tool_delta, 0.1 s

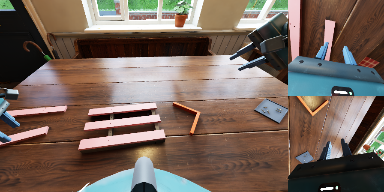R 298 158 337, -12 76 63, -61 -56 56, 32. L -460 353 210, 0 100 -1, 29 0 -96, 48. Base. Head 0 42. Camera 435, 0 67 74, 100 0 0

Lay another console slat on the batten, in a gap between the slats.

R500500500 L452486503500500497500 B500500500 E500501
